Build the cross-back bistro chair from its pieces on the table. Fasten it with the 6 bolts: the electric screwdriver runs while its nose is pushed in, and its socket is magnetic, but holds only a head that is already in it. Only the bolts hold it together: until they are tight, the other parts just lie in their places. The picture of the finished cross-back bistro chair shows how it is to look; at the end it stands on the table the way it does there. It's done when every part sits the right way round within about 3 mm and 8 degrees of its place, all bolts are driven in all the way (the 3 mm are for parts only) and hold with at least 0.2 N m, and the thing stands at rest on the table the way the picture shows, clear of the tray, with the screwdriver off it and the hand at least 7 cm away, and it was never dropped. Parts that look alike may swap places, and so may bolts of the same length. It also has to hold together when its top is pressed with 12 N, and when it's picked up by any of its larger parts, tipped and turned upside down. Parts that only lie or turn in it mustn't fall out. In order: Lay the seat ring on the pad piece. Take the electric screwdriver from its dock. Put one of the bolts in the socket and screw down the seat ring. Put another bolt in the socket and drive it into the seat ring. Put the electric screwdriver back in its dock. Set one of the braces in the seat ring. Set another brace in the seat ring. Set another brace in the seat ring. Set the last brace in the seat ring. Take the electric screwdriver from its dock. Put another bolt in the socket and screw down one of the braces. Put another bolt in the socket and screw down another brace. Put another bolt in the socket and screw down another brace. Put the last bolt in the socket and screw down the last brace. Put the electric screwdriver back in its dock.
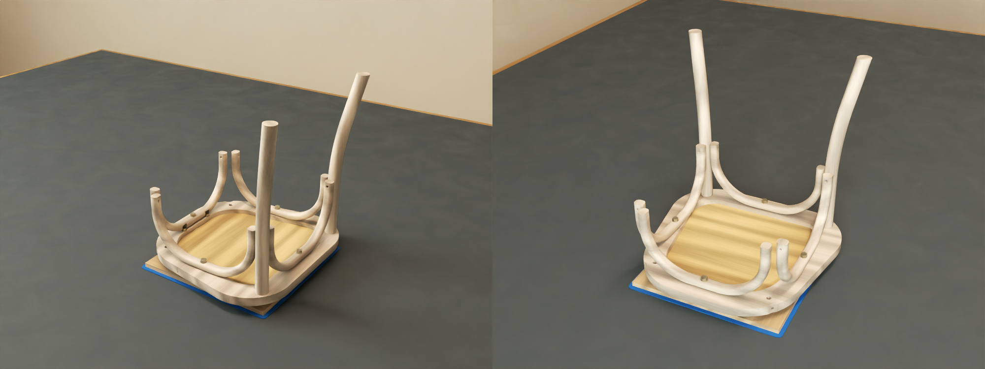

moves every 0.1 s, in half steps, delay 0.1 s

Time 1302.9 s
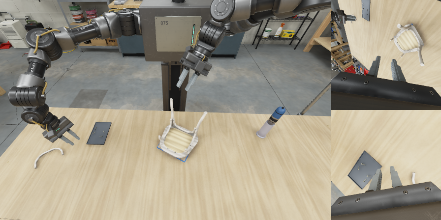C547 R382663347525597496433514427024e377568403 L516597371454580462586551503031e602520378

R419524462511532540500
R443518473507522528500
R466510485502512518500
R486506496500506510500
hold
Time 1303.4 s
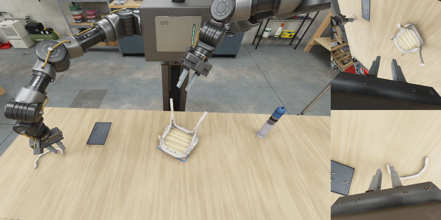C547 R367668340500600500418500443024e388572393 L516597371454580462586551503031e602520378

R500500500
hold
hold
hold
hold
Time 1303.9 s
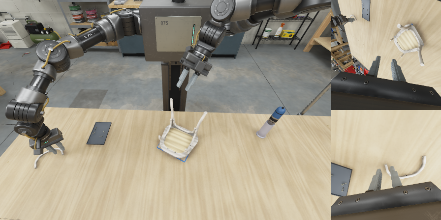C547 R367668340499600500418499443024e388572393 L516597371454580462586551503031e602520378

hold
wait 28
R498506500
R496516500
R496526500
R498534500502500498500
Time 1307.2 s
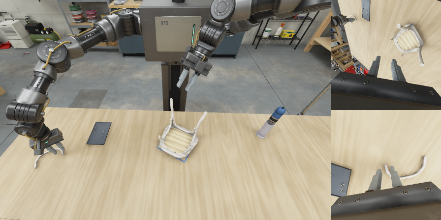C547 R366670340499600499418499443024e389574393 L516597371454580462586551503031e602520378

R500534500
R500528500
R500518500
R498510502
R500504500
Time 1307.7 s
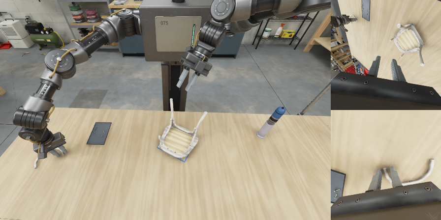C547 R366677340500600501418500443024e393580391 L516597371454580462586551503031e602520378

R500502500
R500500500500500500476
R500500500
hold
hold
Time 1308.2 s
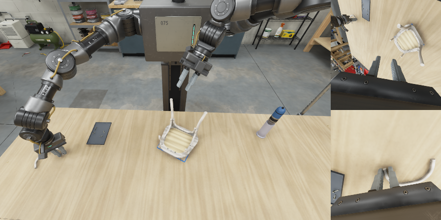C547 R366677340500600500418500443008e393580391 L516597371454580462586551503031e602520378

hold
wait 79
R500496500
R502490502
R506478502500498500500
R516466506500494496500
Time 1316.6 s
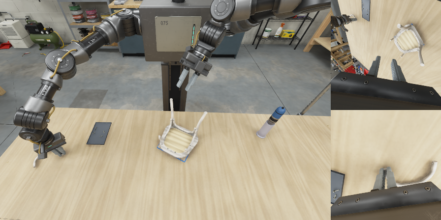C547 R366676340500600500418500443007e392580391 L516597371454580462586551503031e602520378

R532458513504488492500
R560452519506478486500
R584450526508470480500
R599450532509464474500
R605450536509460470500
